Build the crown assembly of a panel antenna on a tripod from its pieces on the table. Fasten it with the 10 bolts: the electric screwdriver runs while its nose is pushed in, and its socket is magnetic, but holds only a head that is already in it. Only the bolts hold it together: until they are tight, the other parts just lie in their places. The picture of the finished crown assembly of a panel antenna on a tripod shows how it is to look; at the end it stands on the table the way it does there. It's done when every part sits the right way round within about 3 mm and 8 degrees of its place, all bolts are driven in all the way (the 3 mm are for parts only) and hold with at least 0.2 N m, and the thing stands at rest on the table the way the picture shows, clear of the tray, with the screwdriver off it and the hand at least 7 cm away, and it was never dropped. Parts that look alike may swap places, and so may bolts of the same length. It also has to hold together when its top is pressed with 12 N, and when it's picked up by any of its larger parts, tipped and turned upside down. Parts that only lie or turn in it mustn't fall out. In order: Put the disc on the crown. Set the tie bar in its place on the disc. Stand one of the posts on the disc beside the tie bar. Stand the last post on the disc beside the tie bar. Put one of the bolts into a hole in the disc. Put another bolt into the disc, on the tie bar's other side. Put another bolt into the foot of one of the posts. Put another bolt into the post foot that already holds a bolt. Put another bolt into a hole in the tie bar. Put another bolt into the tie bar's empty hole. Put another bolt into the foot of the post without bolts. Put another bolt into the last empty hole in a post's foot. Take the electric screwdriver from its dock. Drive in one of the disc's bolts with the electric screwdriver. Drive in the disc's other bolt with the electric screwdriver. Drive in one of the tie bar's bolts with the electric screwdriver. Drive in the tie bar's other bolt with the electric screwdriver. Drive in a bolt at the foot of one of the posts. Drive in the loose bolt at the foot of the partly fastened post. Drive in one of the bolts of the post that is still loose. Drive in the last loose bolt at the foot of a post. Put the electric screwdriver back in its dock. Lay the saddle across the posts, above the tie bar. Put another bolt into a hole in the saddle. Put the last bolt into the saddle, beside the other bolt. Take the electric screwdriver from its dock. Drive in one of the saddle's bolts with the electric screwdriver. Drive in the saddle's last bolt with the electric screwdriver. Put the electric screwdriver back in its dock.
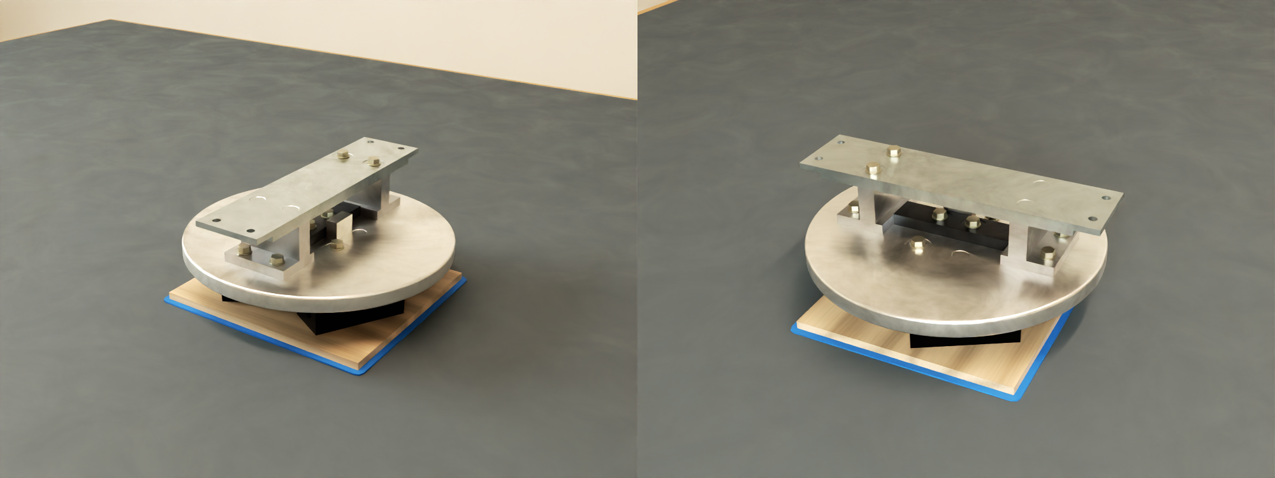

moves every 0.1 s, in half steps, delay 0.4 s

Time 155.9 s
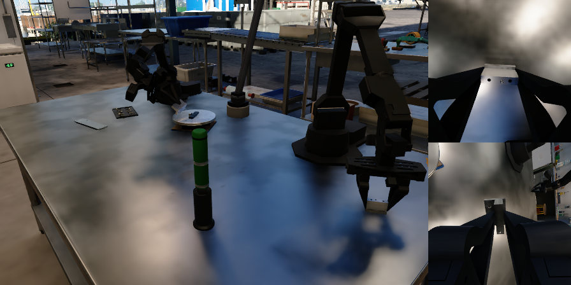C524 R468571498573556461531422446009 L590606394504600501405503532043

R538478565532516515500
R534480566531518517500
R530480567529518518500
R526480568527520518500
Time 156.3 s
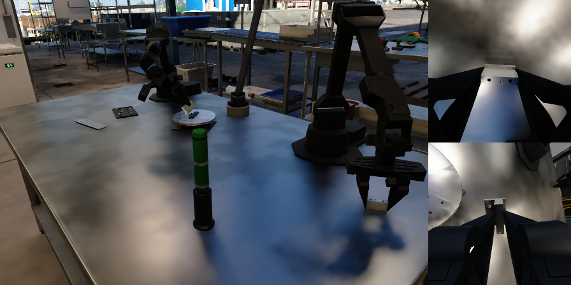C524 R476575508567569472530440426009 L590606394504600501405503532043

R522480569527522520500
R518480568526524523500
R516478568524524523500
R514478567520526524500
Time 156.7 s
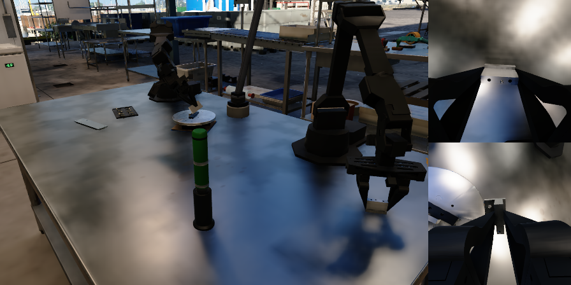C524 R481579519558580483525463411009 L590606394504600501405503532043

R510478568519526526500
R504478567515528527500
R499476566513528528500
R497476564511530528500
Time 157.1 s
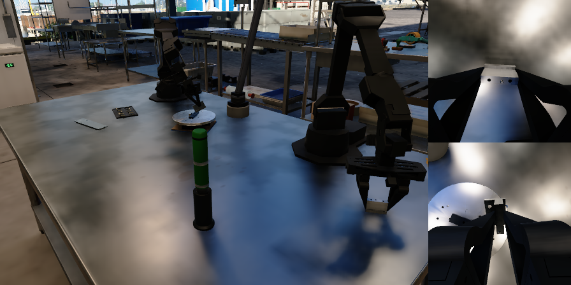C524 R484582530545589492515484402009 L590606394504600501405503532043

R492474563507532529500
R490476562505532530500
R489480556501530529500
R487492548498528525500
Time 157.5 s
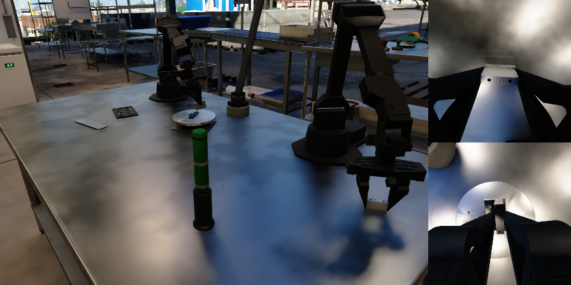C524 R485584541529596498498499400009 L590606394504600501405503532043

R489510533496520519500
R492522518496510511500
R497514507497504505500
hold
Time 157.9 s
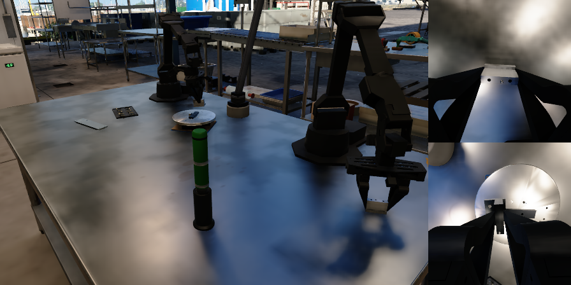C524 R483585551511599501479503402009 L590606394504600501405503532043

hold
hold
hold
hold
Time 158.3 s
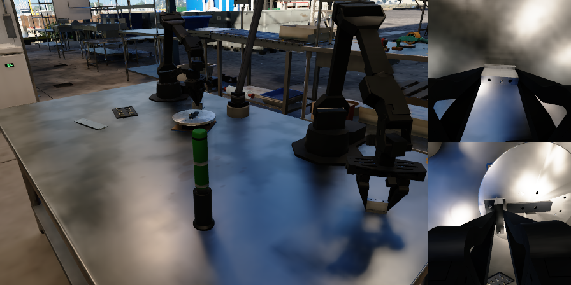C524 R481590555504600501472502404009 L590606394504600501405503532043

hold
hold
hold
hold
hold
hold
hold
hold
hold
hold
R501492498
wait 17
R501494498
R501498496
R501502494
R500506492
R499506494498498499500
R499502494
hold
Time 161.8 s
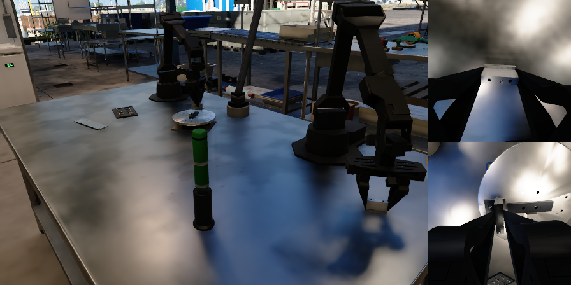C524 R481590555504600501472502404009 L590606394504600501405503532043

hold
hold
hold
hold
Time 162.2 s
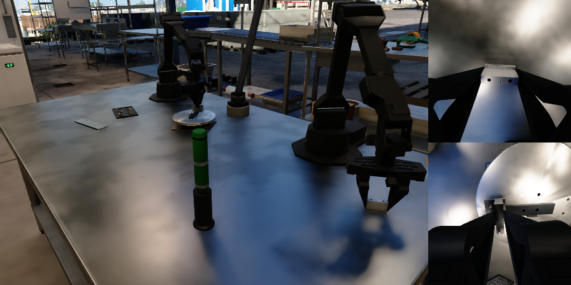C524 R482592554504600501473502404009 L590606394504600501405503532043

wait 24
R501488494
R500482492495502497500
R500484490
R500492490496500499500
R500496492498500500500
R502500491
hold
R504496489496500499500
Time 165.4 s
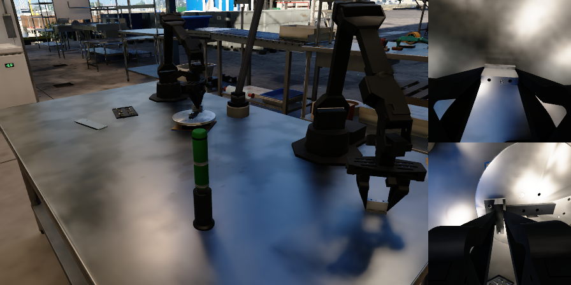C524 R481592554504600501472502404009 L590606394504600501405503532043

R504494489493500497500
R505494486
R504494493496500499500
R504494501500498500500
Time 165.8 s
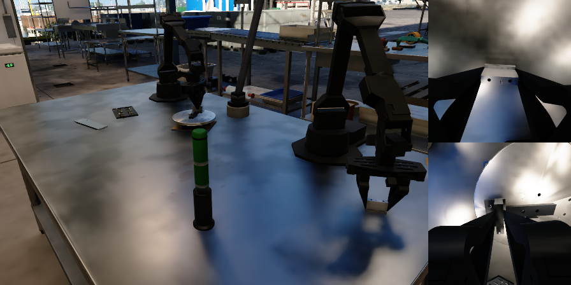C524 R481593554504600501472502404009 L590606394504600501405503532043

R503494505502498501500
R504494507
R503496503
R503498497500500500500
R503500495498500499500
hold
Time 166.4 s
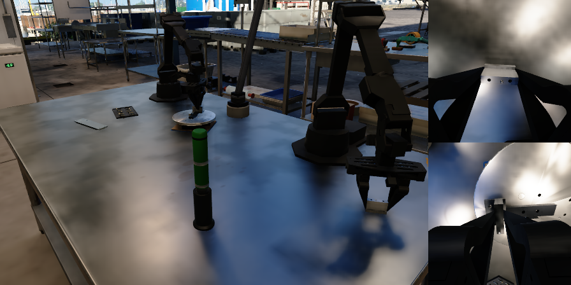C524 R481593554504600501472502404009 L590606394504600501405503532043

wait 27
R501500498498500500515
R501500498498500500507
R501496498
hold
hold
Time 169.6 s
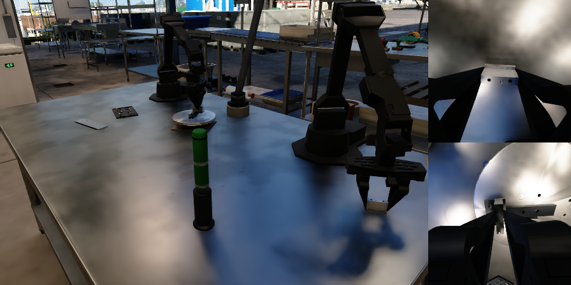C524 R481593554504600501472502404009 L590606394504600501405503532043

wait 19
R503494497498500499500
hold
hold
hold
hold
hold
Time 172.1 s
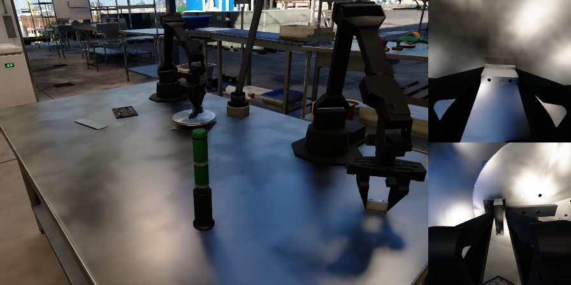C524 R481594554503600501472502404016 L590606394504600501405503532043

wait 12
R503486497 L499492496
R503464493495500497500 L500472492496500501500
R500438490493500497505 L501450487492500500500
R490416486491498496500 L501428485
R471408482489494496506 L501410479484498500500
R434424483489488496500 L501396477477498499500
R399448483489484498509 L496384474469502501500
R375466486491482498500 L479378470463512501500
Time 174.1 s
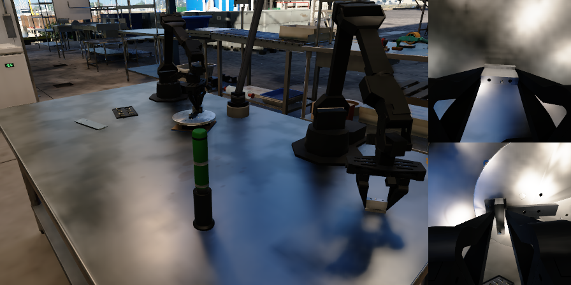C524 R481593554503600503472503404020 L590605395504600502405503532043

R363478493492482500508 L455384467465524500500
R363482502492480500500 L427410468473534500500
R365482510490480500508 L409436472484542500500
R366482517490478500500 L401454474489546498500
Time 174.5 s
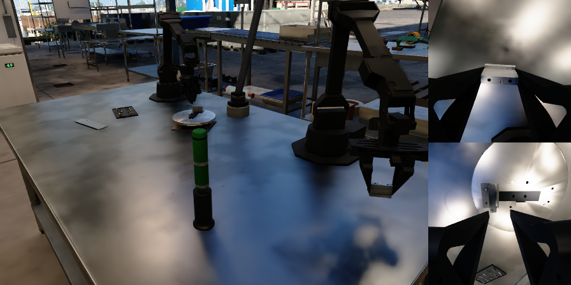C524 R474585552504600501480501402034 L590593393504600495405505531043

R366482524490478500509 L398462479494548499500
R366484532490478500500 L395468484496548499500
R368486540490478502505 L393474490498548499500
R374488548490478502500 L390476495497548497500
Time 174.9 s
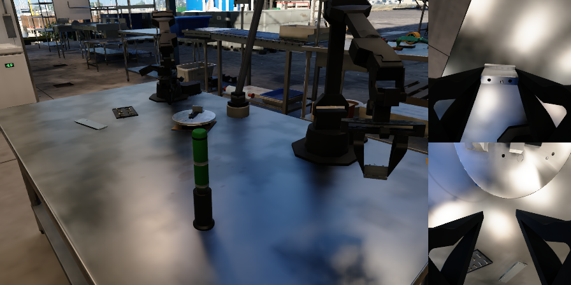C524 R452586552504600501492501400050 L581580390502598482411510545043

R378490556490478502500 L389476502497548497500
R382490565492476502500 L388478506498548499500
R384492573493476504500 L390478512498548499500
R390494582493476504500 L389478518496548499500
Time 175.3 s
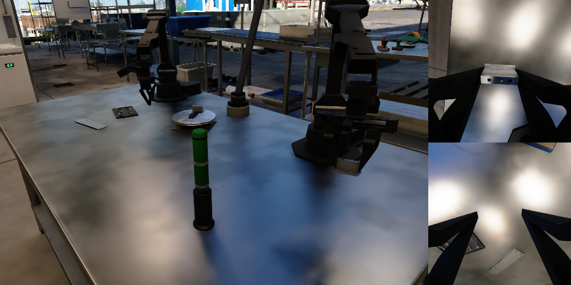C524 R430587558504600499507499400064 L565577388498598481427512567043

R395496587491476506500 L389476524496548499500
R408496588491478506500 L388476531496548499500
R421496582493480506500 L391478534498548499500
R440494568495484505500 L393478542498548499500
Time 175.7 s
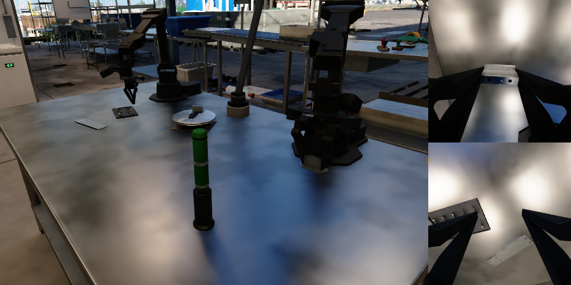C524 R410588568504600498522498403064 L547575389495598482448513585043

R458492549495488503500 L394478548496548499500
R475488526 L394478554496548499500
L395478560496550499500
L398478563496550499500
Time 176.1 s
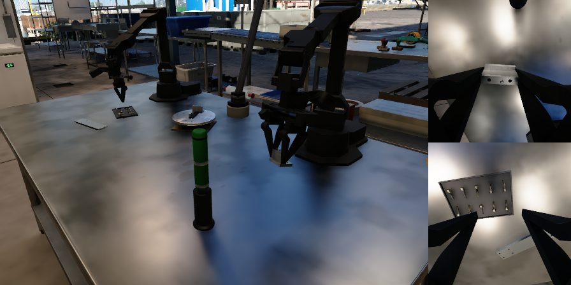C524 R394590582503600497536496407064 L530573395492598484474514595043

L401478567496548501500
L405480574496548501500
L406480580498548500500
L408480588498548500500
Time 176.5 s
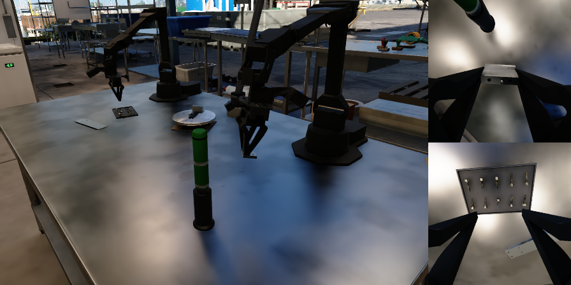C524 R389591589503600497541496409064 L513572404490598486501514599043

L411480593498548500500
L416480598496548501500
L419480601496548501500
L426480606496548501500
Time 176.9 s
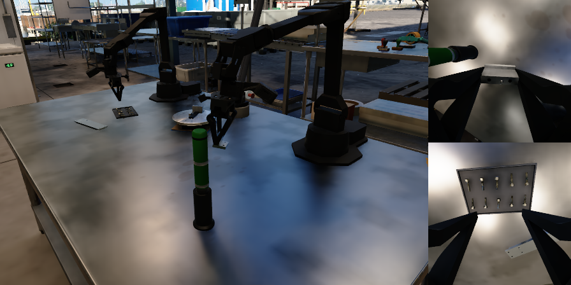C524 R389591589503600497541496409064 L499571416488599488529515595043

L431480609496548501500
L438480613496548501500
L441480617497548503500
L448480619499548502500
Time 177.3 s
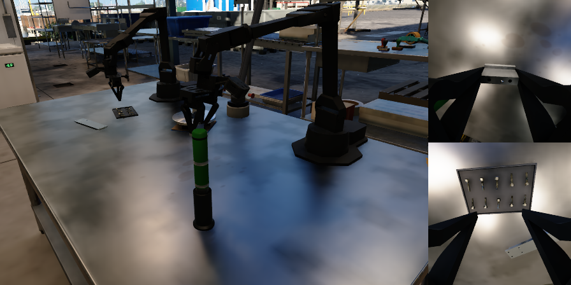C524 R389591589503600497541496409064 L485570431487599491553515583043

L453480622499548502500
L458482627499548502500
L463482632499548502500
R497486497 L471482636497550503500
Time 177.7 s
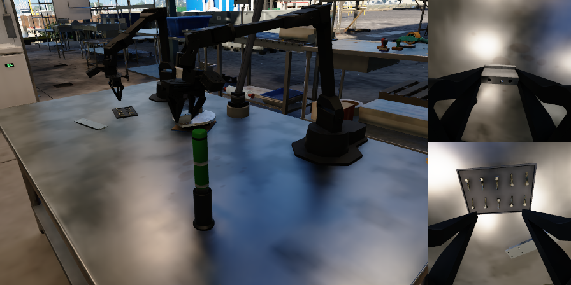C524 R389591589503600497541496409064 L476570449486599493574515565043

L477482637499550502500
L485482637499548502500
L492482638499548502500
L498484640499548502500
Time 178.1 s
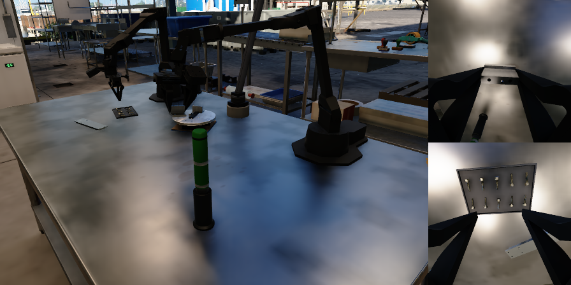C524 R389591589503600497541496409064 L469569469486599496589514543043

L505484641499548502500
L513484641499548502500
L518486638499548502500
L523500632498546499500
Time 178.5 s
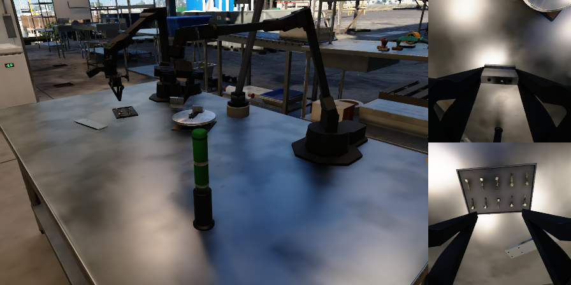C524 R389591589503600497541496409064 L467569491486599499598514516043

L524522620497540495500
L516556587493528489500
L506580552493516487500
L501584520493508487500
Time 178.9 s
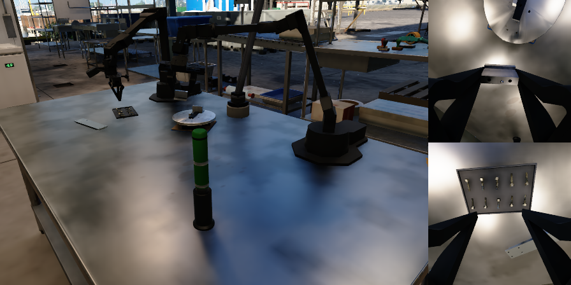C524 R389591589503600497541496409064 L469569514487599501599513488043

L499574504494502491500
L498556500497502495500
L500542500
L498522500
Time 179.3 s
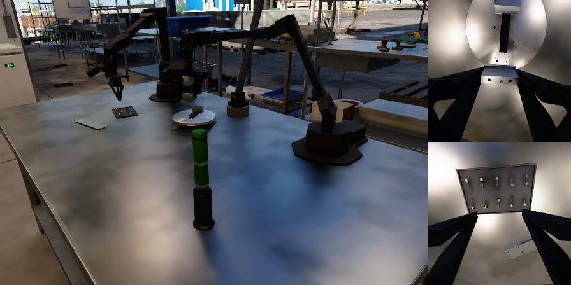C524 R389591589503600497541496409064 L473578530495600499595505470043

hold
hold
hold
hold
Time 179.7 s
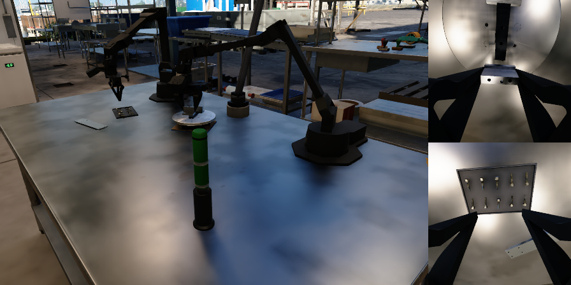C524 R389591589503600497541496409064 L473590530500600496595499469043

hold
L498494500
hold
hold
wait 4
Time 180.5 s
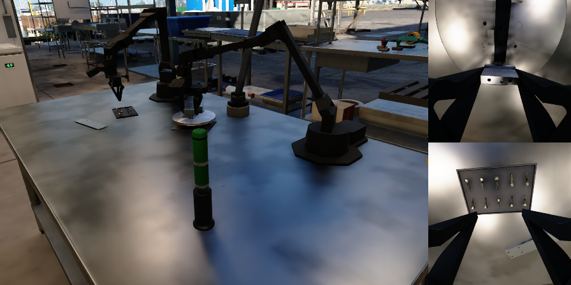C524 R389591589503600497541496409064 L474592530500600496595498468043

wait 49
L497492503
L497496503503500503500
L497502503505498503500
L497506503
L496504501504498501500
L496502501
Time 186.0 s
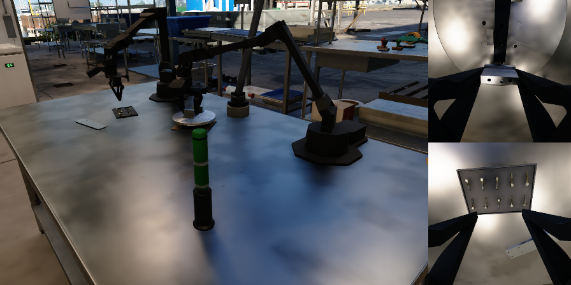C524 R389591589503600497541496409064 L474592530500600496595498468043

hold
hold
hold
hold
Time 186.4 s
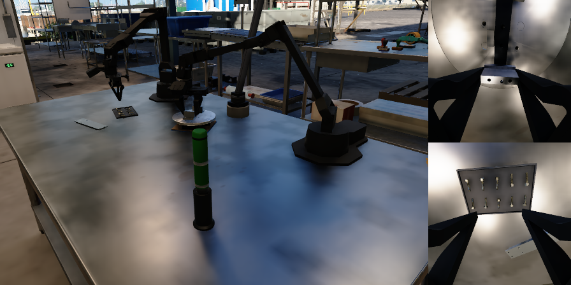C524 R389591589503600497541496409064 L473594530500600497595499469043

hold
hold
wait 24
L496488501503500503500
L497480505503500505500
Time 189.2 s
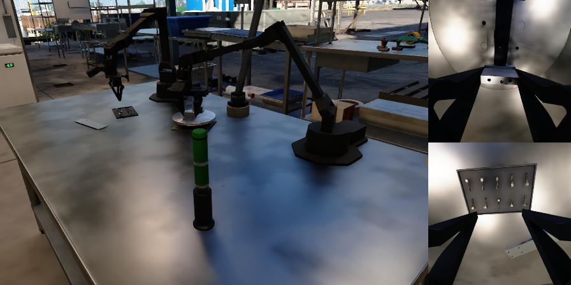C524 R389591589503600497541496409064 L474594530501600497595499469043

hold
L497486505501502504500
L499492504500502502500
L499494504
L497496505
L493496504503500503500
L491496506
L489494507503500505500
L493492504503500503500
L498492499500498500500
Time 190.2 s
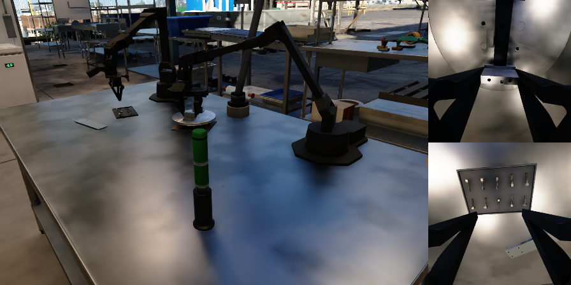C524 R389591589503600497541496409064 L474595531501600497595499469043

L503492493500498498500
L504492493499498496500
L503494495
L500496498500498500500
L498498500
L497498503500500502500
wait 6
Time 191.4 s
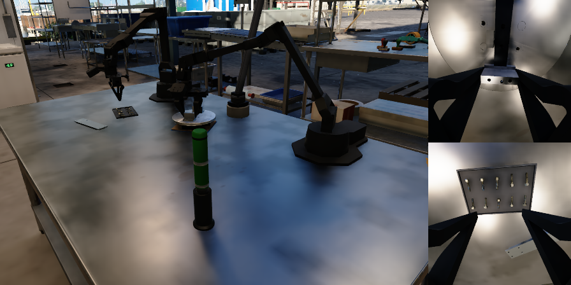C524 R389591589503600497541496409064 L473595531501600497595498469043

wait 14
L499498502500500502514
L499498502500500502507
hold
hold
hold
hold
hold
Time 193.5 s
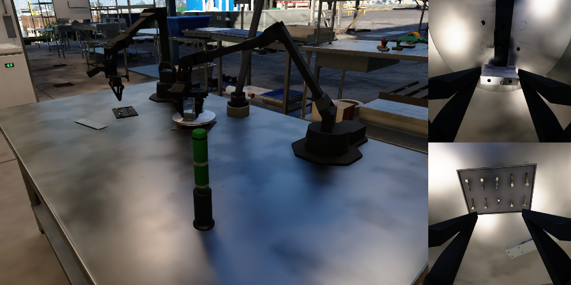C524 R389591589503600497541496409064 L473596531501600497595498469054

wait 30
L497492503502500501500
hold
hold
L496490501
hold
hold
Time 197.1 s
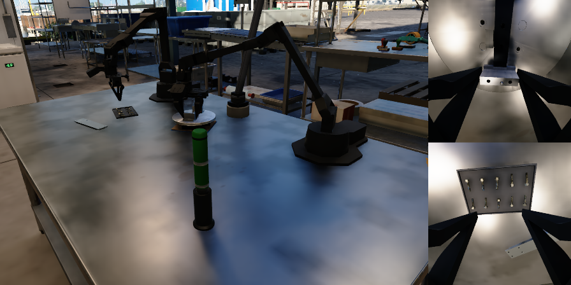C524 R389591589503600496541496409064 L474596531501600497595498469050

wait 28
R495494495497502503480 L494472501503500503500
R491508496499506502500 L492444502504500507500
R485524497500514500460 L491418498505498511500
R479544499502520500461 L488398491
R478548501500520500500 L487390470505492513500
R480542501500518500500 L486402440505486511500
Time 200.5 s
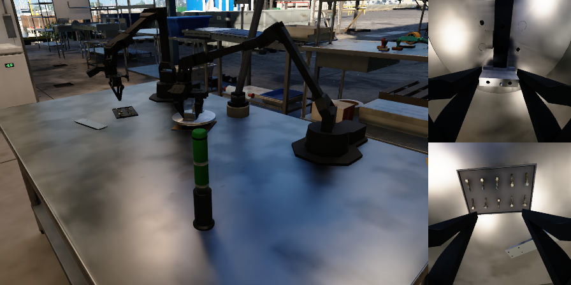C524 R389591589503600496541496409060 L474596531502600497595498469050

R485528499498512500500 L486416407502480510500
L487428384502476510500
R495504497498504500500 L494438372502474510500
R498500499 L502442370502474510500
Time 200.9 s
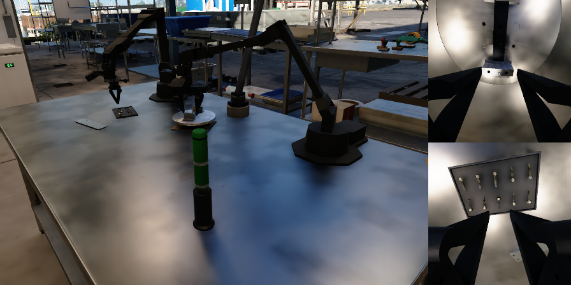C524 R387596589503600497533496406024 L474589529501600497595498469050

L509446373501474512500
L516448375501474512500
L524450377500472510500
L531450378500472510500
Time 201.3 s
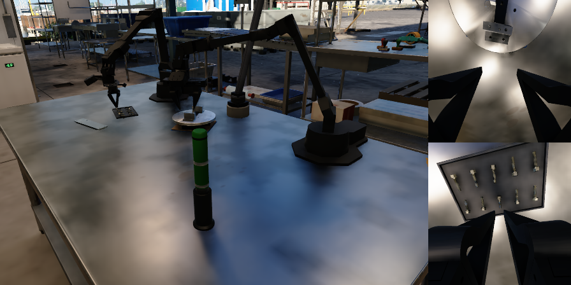C524 R385600589503600497528496404012 L473582513500600497598500481050

L536456383500472510500
L538462392500474508500
L534480416499480504500
L522506447500488498500
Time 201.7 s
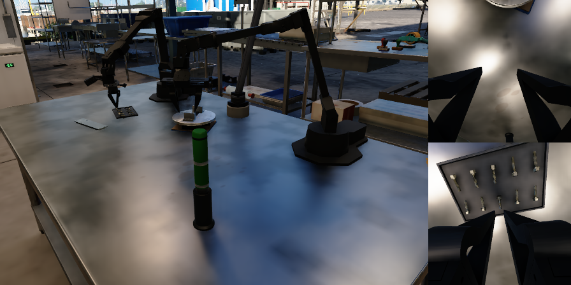C524 R385600589503600497528496404012 L475578493498600497600502496050

L510516475499496496500
L504510493
hold
hold
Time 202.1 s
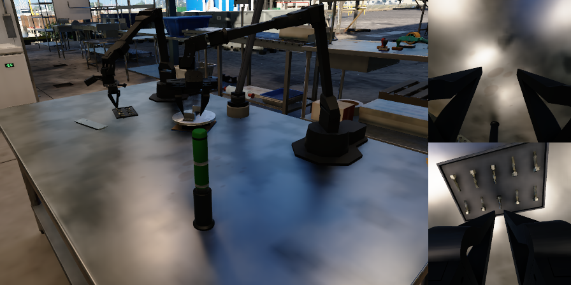C524 R385600589503600497528496404012 L481576475498600496599502512050

L498498499
hold
hold
hold
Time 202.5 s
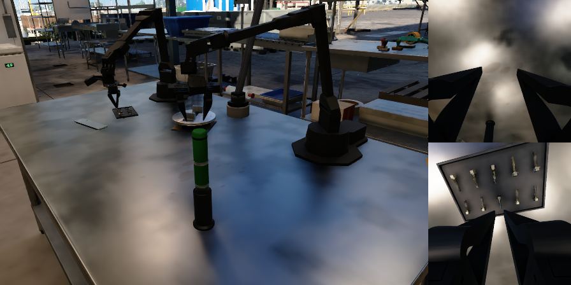C524 R385600589503600497528496404012 L483578472501600496599500514050

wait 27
R497498497
R501506498499498502500
R505516497
R508526498500496502500
R506528499
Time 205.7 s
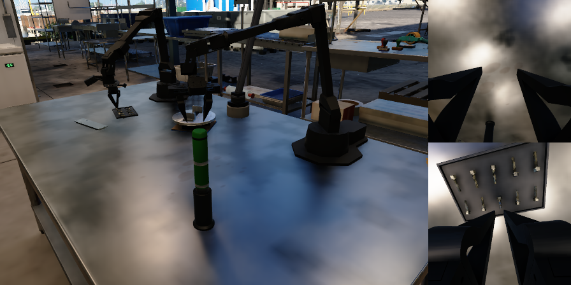C524 R385600589503600497528496404012 L483579472501600496599499513050

R503526497
R500522498
hold
R500506498
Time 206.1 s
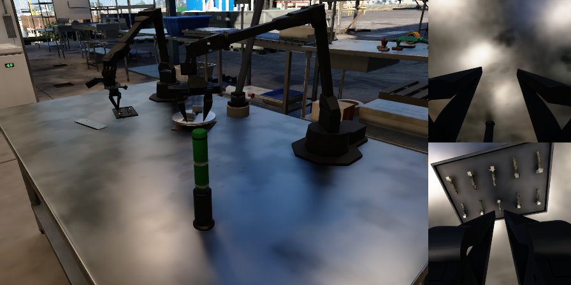C524 R386603589502600497529497404012 L483579472501600496599499513050

hold
hold
R500498498499498502488
hold
